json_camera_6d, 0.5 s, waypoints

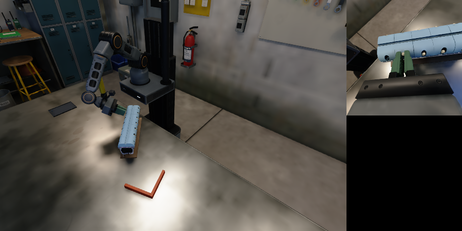R -285 -23 1003, 86 38 35, 6 60 -80, 6. Base. Camera 1476, 2 -79 -62
{"arm": {"position": [-0.285, -0.023, 1.003], "rotation": [0.511, -0.709, -0.486, 0.064, 0.595, -0.801], "gripper": 0.006}, "base": [0.000, 0.000, 0.000]}

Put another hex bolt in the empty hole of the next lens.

{"arm": {"position": [-0.285, -0.012, 1.009], "rotation": [0.511, -0.709, -0.486, 0.064, 0.595, -0.801], "gripper": 0.000}, "base": [0.000, 0.000, 0.000]}
